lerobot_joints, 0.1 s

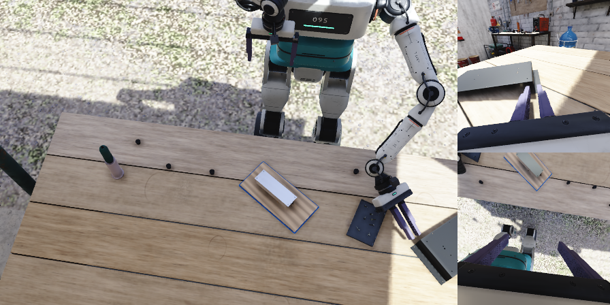R joints -20 143 60 126 -36 80 -112, 267 -144 356, 0 0 -100, 0 -100 0, 128. L joints 65 32 -105 64 1 -68 -54, 689 407 35, 73 59 -34, 65 -75 9, 18. Torso joints 351. Base. Camera 1278 -70 1661, -44 -11 -89, -16 99 -4
{"right_j1.pos": -19.6, "right_j2.pos": 142.5, "right_j3.pos": 59.5, "right_j4.pos": 126.3, "right_j5.pos": -36.1, "right_j6.pos": 79.5, "right_j7.pos": -112.1, "right_grip.pos": 100, "left_j1.pos": 64.7, "left_j2.pos": 31.9, "left_j3.pos": -104.9, "left_j4.pos": 64.1, "left_j5.pos": 0.9, "left_j6.pos": -68.5, "left_j7.pos": -54.3, "left_grip.pos": 14, "t1.pos": 351.1, "forward.pos": 0.0, "left.pos": 0.0, "turn_left.pos": 0.0}

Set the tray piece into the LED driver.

{"right_j1.pos": -19.6, "right_j2.pos": 142.5, "right_j3.pos": 59.5, "right_j4.pos": 126.3, "right_j5.pos": -36.1, "right_j6.pos": 79.5, "right_j7.pos": -112.1, "right_grip.pos": 100, "left_j1.pos": 64.7, "left_j2.pos": 32.0, "left_j3.pos": -104.9, "left_j4.pos": 64.2, "left_j5.pos": 0.8, "left_j6.pos": -68.4, "left_j7.pos": -54.3, "left_grip.pos": 12, "t1.pos": 351.1, "forward.pos": 0.0, "left.pos": 0.0, "turn_left.pos": 0.0}
